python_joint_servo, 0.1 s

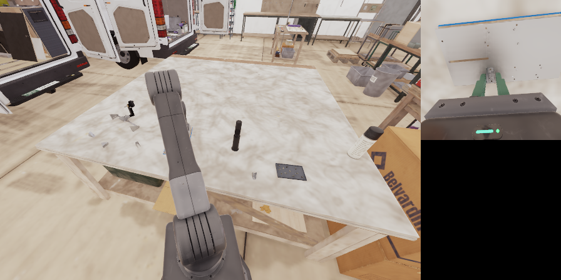R joints -11 62 63 0 55 111, 687 59 42, 0 0 -100, 98 -17 0, 22. Torso joints 449. Base. Camera -85 -10 736, 72 -10 -68, -13 -99 0
arm.servo_j([-0.198, 1.086, 1.092, 0.001, 0.962, 1.945])
arm.gripper.move(0.022)
torso.move(0.449)
base.move(0.000, 0.000, 0.000)

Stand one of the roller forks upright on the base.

arm.servo_j([-0.198, 1.087, 1.091, 0.001, 0.963, 1.945])
arm.gripper.move(0.028)
